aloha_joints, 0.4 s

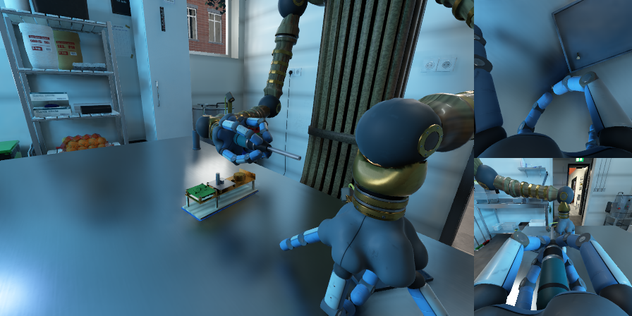R joints 25 7 -40 84 94 -74 45, 580 133 203, 2 100 -1, 71 -2 -71, 24, tips 0 -21 178, 20 1 178, -2 23 178, -23 -1 178. L joints 67 46 -92 81 46 -83 16, 640 425 11, -1 0 -100, -100 4 1, 10, tips 0 15 163, 146 0 158, 0 -15 163, -146 0 157. Torso joints 473. Base. Camera 945 519 345, -57 -76 -32, -80 60 1
[1.172, 0.797, -1.598, 1.415, 0.809, -1.444, 0.271, 0.05, 0.000, 0.015, 0.163, 0.146, 0.000, 0.158, 0.000, -0.015, 0.163, -0.146, 0.000, 0.157, 0.434, 0.131, -0.700, 1.470, 1.643, -1.294, 0.787, 0.12, 0.000, -0.021, 0.178, 0.020, 0.001, 0.178, -0.002, 0.023, 0.178, -0.023, -0.001, 0.178, 0.473, 0.000, 0.000, 0.000]

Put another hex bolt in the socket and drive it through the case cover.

[1.171, 0.791, -1.601, 1.400, 0.804, -1.431, 0.263, 0.05, 0.000, 0.015, 0.163, 0.146, 0.000, 0.158, 0.000, -0.015, 0.162, -0.146, 0.000, 0.157, 0.435, 0.130, -0.700, 1.473, 1.639, -1.294, 0.790, 0.05, 0.000, 0.007, 0.159, -0.018, 0.000, 0.150, 0.000, -0.016, 0.148, 0.015, -0.001, 0.150, 0.473, 0.000, 0.000, 0.000]
